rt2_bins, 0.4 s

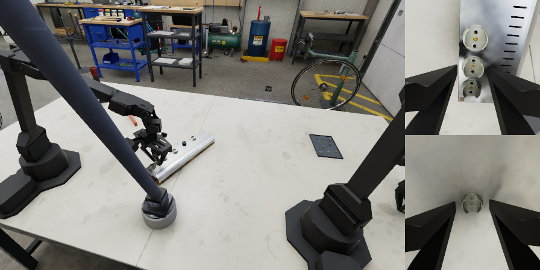R 212 -724 16, 0 0 -100, -47 88 0, 34. L 159 80 52, -1 -1 -100, -42 -91 2, 31. Camera -310 -211 571, 77 20 -60, 26 -97 1

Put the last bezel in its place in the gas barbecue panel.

0 128 128 126 128 127 128 122 128 128 128 128 128 128 135
